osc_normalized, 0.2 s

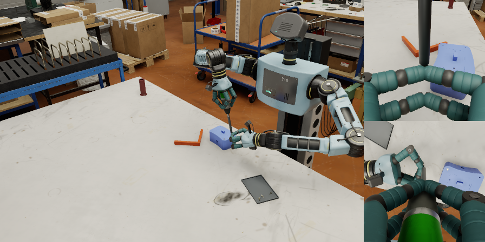R 453 -35 264, -5 23 -97, 9 -97 -24, 0, tips 20 -5 125, 19 5 126, -19 11 129, -19 -15 130. L 446 -5 104, 17 -94 -30, -99 -17 0, 0, tips 19 5 108, 19 -4 108, -19 -5 109, -19 5 109. Base. Camera 1352 833 929, -52 -69 -51, -78 63 -6

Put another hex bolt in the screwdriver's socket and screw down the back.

[-0.015, 0.001, 0.003, -0.013, 0.072, -0.355, 1.00, 0.000, 0.000, 0.000, 0.000, 0.000, 0.000, 0.000, 0.000, 0.000, 0.000, 0.000, 0.000, 0.000, 0.000, 0.000, 0.000, 0.000, 0.000, 1.00, 0.000, 0.000, 0.000, 0.000, 0.000, 0.000, 0.000, 0.000, 0.000, 0.000, 0.000, 0.000, 0.000, 0.000, 0.000]
